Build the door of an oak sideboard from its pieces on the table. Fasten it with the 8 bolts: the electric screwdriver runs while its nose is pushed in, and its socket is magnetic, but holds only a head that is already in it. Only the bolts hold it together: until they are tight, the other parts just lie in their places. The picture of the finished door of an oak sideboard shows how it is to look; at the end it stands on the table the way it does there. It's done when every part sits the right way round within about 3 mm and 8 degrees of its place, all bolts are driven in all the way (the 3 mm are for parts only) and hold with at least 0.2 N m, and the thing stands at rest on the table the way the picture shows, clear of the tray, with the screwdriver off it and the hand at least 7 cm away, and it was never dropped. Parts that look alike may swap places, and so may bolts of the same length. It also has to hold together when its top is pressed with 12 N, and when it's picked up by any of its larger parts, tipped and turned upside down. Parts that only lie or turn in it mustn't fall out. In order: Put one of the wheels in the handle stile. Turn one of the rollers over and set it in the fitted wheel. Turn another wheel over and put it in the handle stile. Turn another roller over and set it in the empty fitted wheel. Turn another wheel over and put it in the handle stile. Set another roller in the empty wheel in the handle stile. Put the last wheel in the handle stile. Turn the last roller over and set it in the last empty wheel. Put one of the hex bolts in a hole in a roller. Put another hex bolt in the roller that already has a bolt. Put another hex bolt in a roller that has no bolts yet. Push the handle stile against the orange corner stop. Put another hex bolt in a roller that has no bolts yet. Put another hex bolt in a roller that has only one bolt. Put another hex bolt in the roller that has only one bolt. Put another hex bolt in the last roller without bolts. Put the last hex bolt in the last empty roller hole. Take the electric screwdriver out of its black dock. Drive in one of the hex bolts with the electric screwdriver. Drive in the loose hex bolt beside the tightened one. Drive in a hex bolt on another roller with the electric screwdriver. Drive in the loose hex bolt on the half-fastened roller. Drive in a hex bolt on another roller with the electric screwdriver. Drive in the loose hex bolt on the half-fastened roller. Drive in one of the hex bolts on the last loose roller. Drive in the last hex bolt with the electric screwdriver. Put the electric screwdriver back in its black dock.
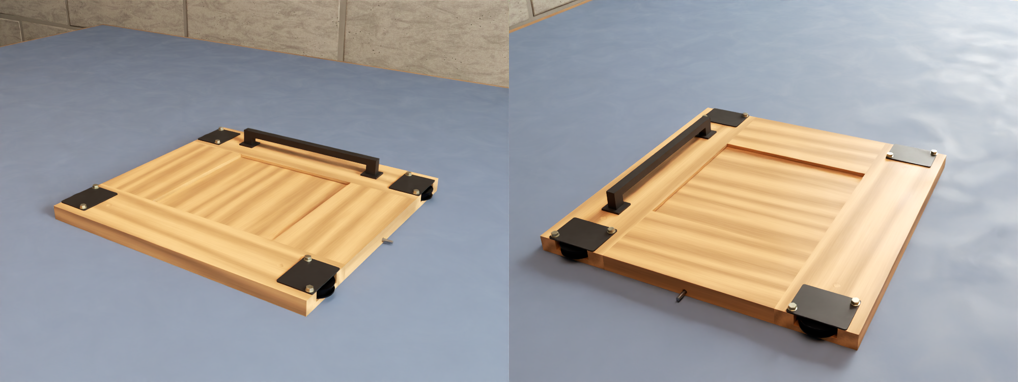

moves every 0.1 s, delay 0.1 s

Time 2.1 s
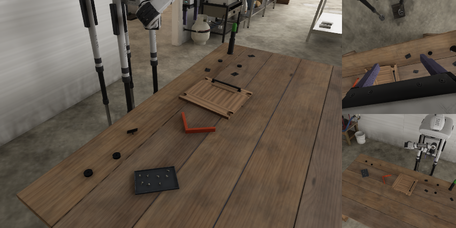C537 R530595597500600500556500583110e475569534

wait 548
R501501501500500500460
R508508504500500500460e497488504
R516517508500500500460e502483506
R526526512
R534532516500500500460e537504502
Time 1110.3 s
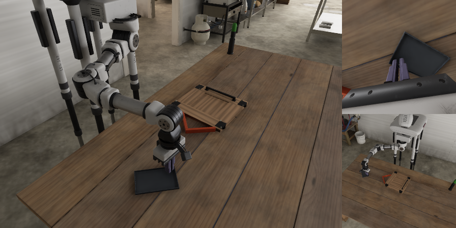C537 R500663384500600500440500420006e425604435

R500500498500467500500
R500500498500464500500
R500500498500464500500
R499500498500464500500
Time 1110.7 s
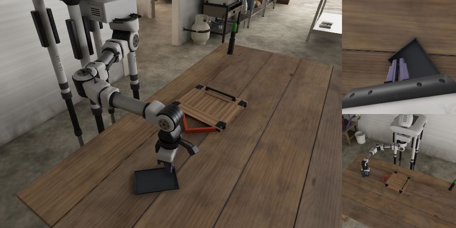C537 R500663383500600500482500402006e426603434

R499500498500464500500
R499500499500463500500
R499500499501463500500e500501500
R499500498501463500500
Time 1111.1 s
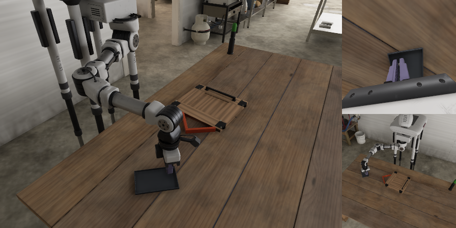C537 R499663382500600500534500406006e426602434

R499500498500464500500
R498499498500464500500
R498500498500464500500
R498501497500466500500
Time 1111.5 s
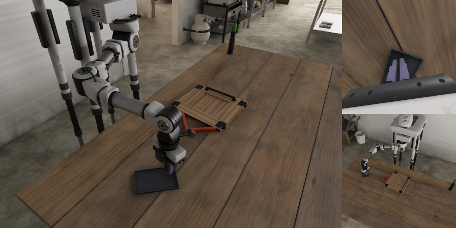C537 R499663382500600500572500430006e426602434

R498501498500469500500
R498500498500474500500
R499500498500480500500
R499504499500487500500
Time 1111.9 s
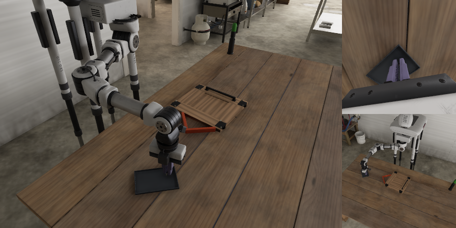C537 R498663380500600500596500471006e426601434

R500507500500493500500
R500508500
R500506500
hold
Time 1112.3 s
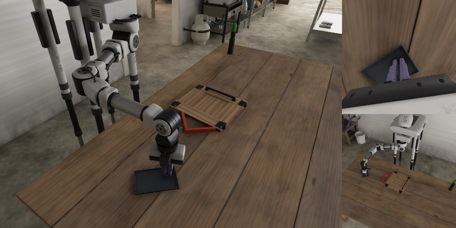C537 R498665380500600500598500480006e426602434

R500501500
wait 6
R500500500500500500514
R500500500500500500505
hold
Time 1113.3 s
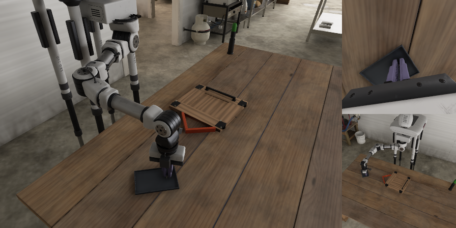C537 R498666380500600500598500480006e426602434

hold
hold
hold
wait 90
R500492500
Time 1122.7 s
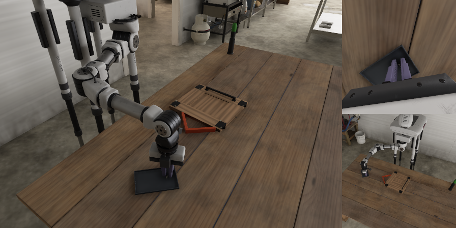C537 R498666380500600500598500480011e426602434

R500482501500501500500
R500469501500505500500
R500459501500509500500
R500449500500513500500
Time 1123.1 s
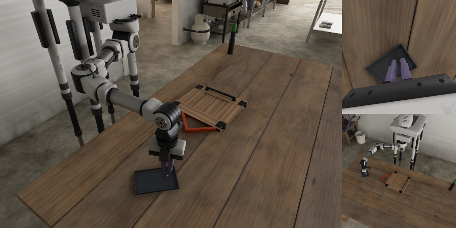C537 R498655380500600500596500474011e425596434

R500444501500515500500
R500443501500516500500e503475500
R500443501500517500500
R500443501501520499500
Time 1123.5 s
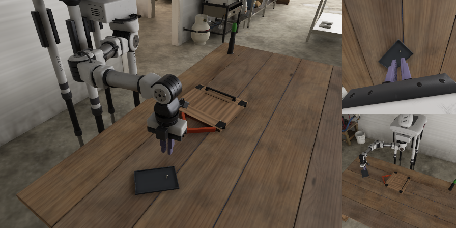C537 R498634381500600500590500456011e425588434

R500444501502524499500e507467503
R500448502503530498500e506462506
R500455504503535497500
R500465504503537496500
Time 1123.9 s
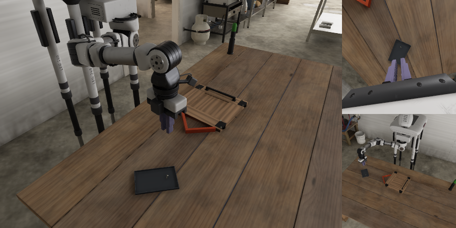C537 R498610382503600502562500421011e428572436

R500472503503537495500
R500480503503538494500
R500485503502538493500
R500491504501538493500
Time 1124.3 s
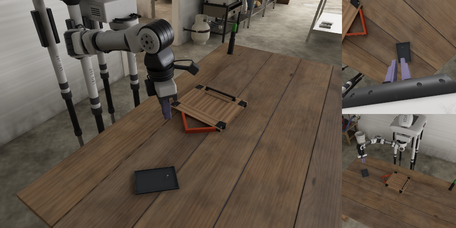C537 R498601383513599502513500401011e424567438

R500494503500538493500
R500497503499538493500e479501507
R500498503497538492500
R501501503496537492500
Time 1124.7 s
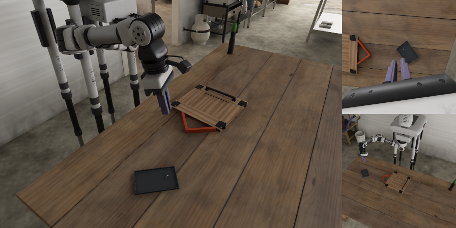C537 R498599384521597491460500409011e416567442

R501503503495537492500
R501508503494537493500
R500512502492537493500
R499517502490537493500e488495508
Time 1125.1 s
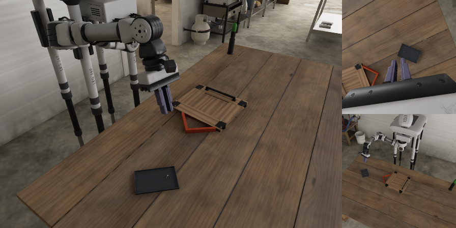C537 R498602386520593470419499441011e408563446

R499522503488536493500e492499504
R499534503485534494500e498512496
R500544502482532496500e506518490
R501550502481526497500
